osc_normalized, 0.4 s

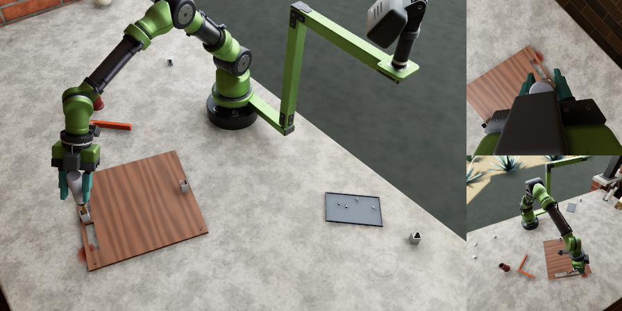R 571 138 158, 40 26 -88, 76 -63 15, 39. Camera 659 857 970, -41 -54 -74, -79 61 0

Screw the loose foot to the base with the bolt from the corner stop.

[-0.007, 0.093, -0.025, -0.146, -0.015, -0.003, 0.38]
